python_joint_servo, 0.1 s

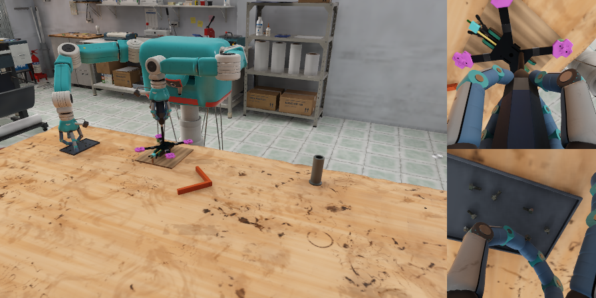R joints 79 60 -98 86 -85 61 -106, 504 -336 21, 0 0 -100, 83 -56 0, 0, tips 0 -4 110, 88 0 115, 0 5 110, -88 0 115. L joints 90 39 -74 110 -87 88 -8, 384 71 173, 1 0 -100, -13 -99 0, 28, tips 0 20 122, 21 0 122, 0 -21 122, -20 0 122. Torso joints 400. Base. Camera 1450 790 635, -83 -34 -44, -38 93 0
right.servo_j([1.387, 1.054, -1.714, 1.502, -1.480, 1.062, -1.851])
right.gripper.move(0.000)
right.move_thumb(0.000, -0.004, 0.110)
right.move_index(0.088, 0.000, 0.115)
right.move_middle(0.000, 0.005, 0.110)
right.move_ring(-0.088, 0.000, 0.115)
left.servo_j([1.570, 0.675, -1.296, 1.928, -1.520, 1.529, -0.140])
left.gripper.move(0.028)
left.move_thumb(0.000, 0.020, 0.122)
left.move_index(0.021, 0.000, 0.122)
left.move_middle(0.000, -0.021, 0.122)
left.move_ring(-0.020, 0.000, 0.122)
torso.move(0.400)
base.move(0.000, 0.000, 0.000)

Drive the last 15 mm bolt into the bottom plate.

right.servo_j([1.387, 1.053, -1.714, 1.501, -1.479, 1.062, -1.852])
right.move_thumb(0.000, -0.002, 0.109)
right.move_index(0.087, 0.000, 0.115)
right.move_middle(0.000, 0.000, 0.107)
right.move_ring(-0.089, 0.000, 0.114)
left.servo_j([1.562, 0.675, -1.299, 1.927, -1.523, 1.523, -0.144])
left.gripper.move(0.013)
left.move_thumb(0.000, -0.005, 0.105)
left.move_index(-0.015, 0.002, 0.094)
left.move_middle(-0.002, 0.015, 0.096)
left.move_ring(0.015, 0.003, 0.096)
